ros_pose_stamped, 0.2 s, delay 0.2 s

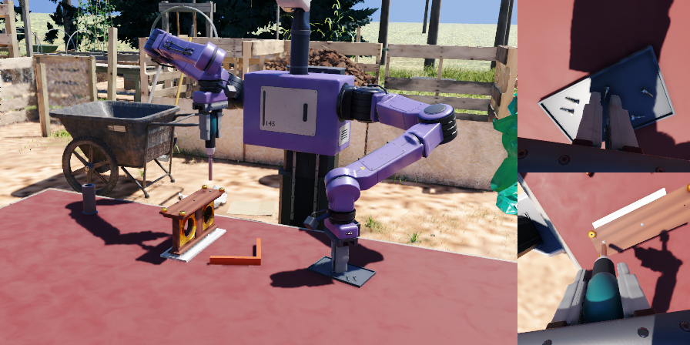R 431 -106 298, 0 0 -100, 98 -18 0, 35. L 501 317 23, -3 3 -100, -74 -68 0, 11. Base. Camera 1642 650 593, -86 -43 -27, -45 89 2
right_pose: {position: {x: 0.4307, y: -0.1059, z: 0.2979}, orientation: {x: -0.768, y: -0.640, z: 0.000, w: 0.001}}
right_gripper: {position: 0.0346}
left_pose: {position: {x: 0.5015, y: 0.3172, z: 0.0229}, orientation: {x: -0.915, y: 0.403, z: 0.018, w: 0.006}}
left_gripper: {position: 0.0111}
base: {forward: 0.0000, left: 0.0000, turn_left: 0.000}

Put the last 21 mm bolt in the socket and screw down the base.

right_pose: {position: {x: 0.4305, y: -0.1058, z: 0.2985}, orientation: {x: -0.768, y: -0.640, z: -0.001, w: 0.000}}
right_gripper: {position: 0.0248}
left_pose: {position: {x: 0.5019, y: 0.3171, z: 0.0178}, orientation: {x: -0.915, y: 0.403, z: 0.017, w: 0.006}}
